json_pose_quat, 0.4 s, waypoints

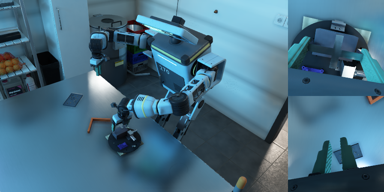R 481 -298 291, 0 1 -100, 87 50 0, 17. L 539 31 90, -1 -26 -97, -100 6 -1, 89. Base. Camera 1128 898 1113, -53 -60 -60, -77 64 5
{"right": {"position": [0.481, -0.298, 0.291], "rotation": [0.001, -0.501, -0.865, -0.003], "gripper": 0.017}, "left": {"position": [0.539, 0.031, 0.090], "rotation": [0.091, 0.680, -0.721, 0.093], "gripper": 0.089}, "base": [0.000, 0.000, 0.000]}

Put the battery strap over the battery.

{"right": {"rotation": [0.003, -0.496, -0.868, -0.007]}, "left": {"position": [0.538, 0.031, 0.081], "rotation": [0.097, 0.680, -0.721, 0.095], "gripper": 0.083}}
